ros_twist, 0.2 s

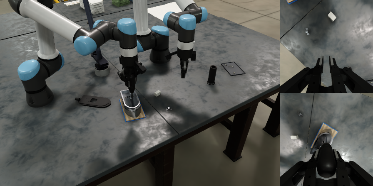R 459 -10 208, -1 -2 -100, 25 -97 1, 35. L 499 275 171, 0 -1 -100, -82 57 0, 16. Camera 1306 -400 865, -70 36 -62, 49 87 -5

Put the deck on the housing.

right_twist: {linear: {x: 0.002, y: 0.001, z: 0.065}, angular: {x: 0.00, y: 0.00, z: 0.00}}
right_gripper: {position: 0.000}
left_twist: {linear: {x: -0.054, y: -0.115, z: -0.019}, angular: {x: -0.09, y: 0.12, z: -0.04}}
left_gripper: {position: 0.021}
